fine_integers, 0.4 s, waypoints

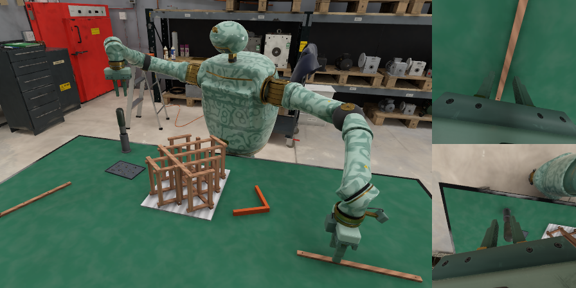R 438 -420 272, 0 0 -100, -74 67 0, 25. L 471 640 43, 0 0 -100, 91 42 0, 40. Base. Camera 1059 678 628, -69 -56 -47, -64 77 2
43801,-42047,27248,-12757,28678,8,2550,47112,63998,4318,-16872,-26491,45,3950,0,0,0

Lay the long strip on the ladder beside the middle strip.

43807,-41995,27243,-12760,28720,10,2550,46657,65177,3118,-16895,-26497,-5,3950,0,0,0
